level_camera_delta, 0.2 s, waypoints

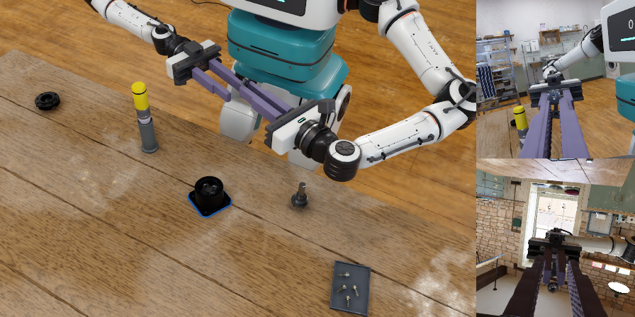R -8 683 818, 65 0 -76, 76 0 65, 32. L 25 653 783, -65 0 76, 76 0 65, 11. Base. Camera 945, 0 74 67, 100 0 0

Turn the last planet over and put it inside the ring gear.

R501496500 L500500500500500500497 B500500500
